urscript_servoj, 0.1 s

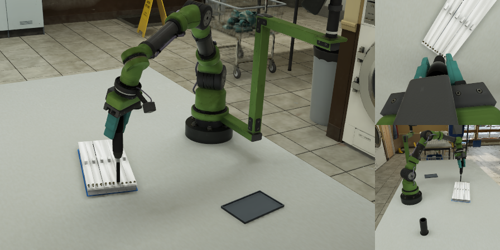R joints -43 33 -14 74 -36 87 69, 447 218 950, 16 -27 -95, -86 -50 -1, 37. Camera 950 1445 1538, -47 -79 -40, -87 50 3
servoj([-0.7493, 0.5829, -0.2465, 1.2958, -0.6361, 1.5212, 1.1965])
rq_move(156)

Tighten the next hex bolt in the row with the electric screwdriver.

servoj([-0.7491, 0.5893, -0.2468, 1.2893, -0.6393, 1.5303, 1.1907])
rq_move(255)
